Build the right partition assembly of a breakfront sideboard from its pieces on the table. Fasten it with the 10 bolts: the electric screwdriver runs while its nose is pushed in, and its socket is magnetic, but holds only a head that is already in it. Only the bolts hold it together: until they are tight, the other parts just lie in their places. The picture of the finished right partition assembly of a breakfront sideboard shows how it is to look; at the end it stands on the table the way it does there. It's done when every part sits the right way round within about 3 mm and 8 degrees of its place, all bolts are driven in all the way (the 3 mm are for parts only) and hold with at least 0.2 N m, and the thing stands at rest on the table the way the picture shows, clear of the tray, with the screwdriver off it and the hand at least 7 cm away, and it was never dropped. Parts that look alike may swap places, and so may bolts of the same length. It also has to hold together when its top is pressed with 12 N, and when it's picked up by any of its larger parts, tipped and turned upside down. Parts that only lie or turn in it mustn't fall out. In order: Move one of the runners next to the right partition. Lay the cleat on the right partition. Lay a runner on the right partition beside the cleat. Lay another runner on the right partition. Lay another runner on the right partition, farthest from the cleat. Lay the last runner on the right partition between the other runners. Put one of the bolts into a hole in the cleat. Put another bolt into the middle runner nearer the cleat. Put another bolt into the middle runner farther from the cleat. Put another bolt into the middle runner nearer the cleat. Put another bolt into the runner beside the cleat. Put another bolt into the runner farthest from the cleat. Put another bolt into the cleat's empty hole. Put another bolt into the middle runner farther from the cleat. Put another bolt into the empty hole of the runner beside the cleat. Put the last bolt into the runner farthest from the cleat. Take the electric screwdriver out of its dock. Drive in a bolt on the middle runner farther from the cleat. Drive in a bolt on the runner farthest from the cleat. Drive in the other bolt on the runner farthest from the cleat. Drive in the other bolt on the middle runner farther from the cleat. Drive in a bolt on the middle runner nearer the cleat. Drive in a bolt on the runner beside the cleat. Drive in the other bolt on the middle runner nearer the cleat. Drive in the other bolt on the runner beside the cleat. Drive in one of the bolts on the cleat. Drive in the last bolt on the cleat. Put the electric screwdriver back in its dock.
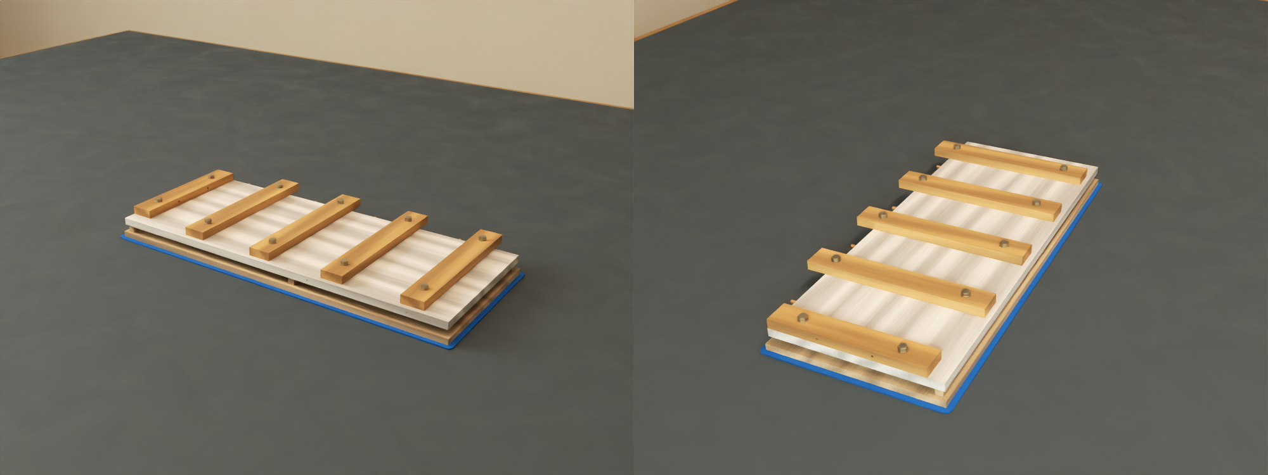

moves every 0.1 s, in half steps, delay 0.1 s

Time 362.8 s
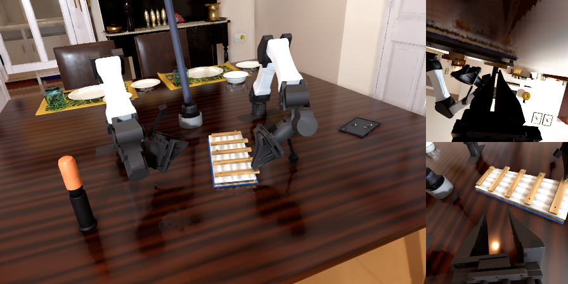C528 R467613472564548560567504426045 L519629451416550477530507405006

hold
hold
hold
hold
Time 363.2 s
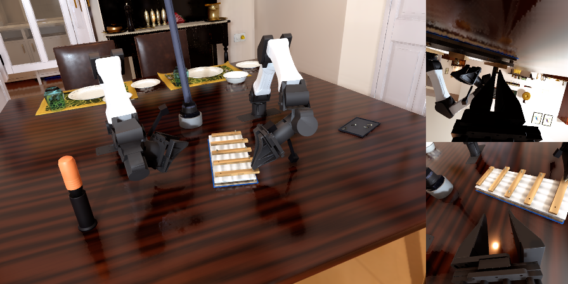C528 R467613472564548560567504426045 L519629451416550477530507405006

hold
hold
hold
hold
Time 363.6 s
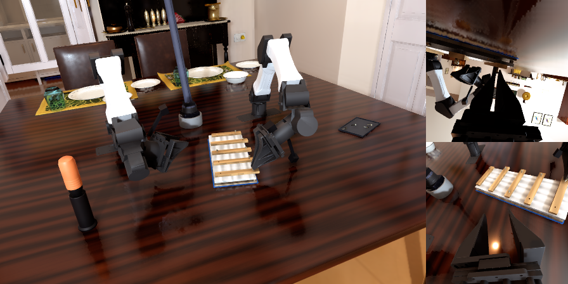C528 R467613472564548560567504426045 L519629451416550477530507405006

hold
hold
hold
hold
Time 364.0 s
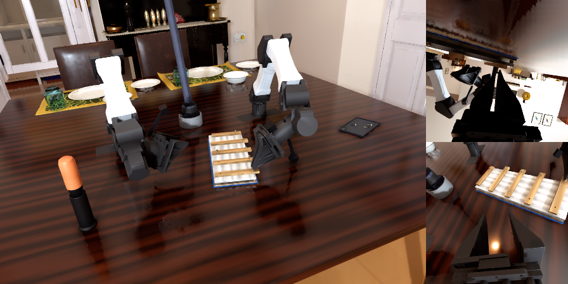C528 R467613472564548560567504426045 L519629451416550477530507405006

hold
hold
hold
hold
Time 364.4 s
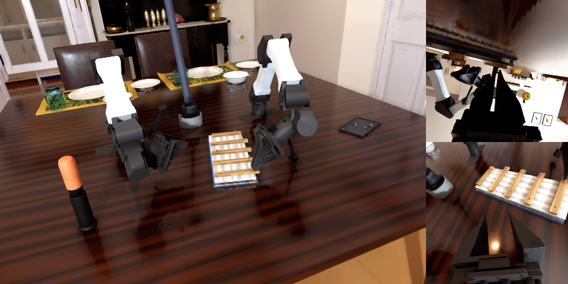C528 R467613472564548560567504426045 L519629451416550477530507405006

hold
hold
hold
hold
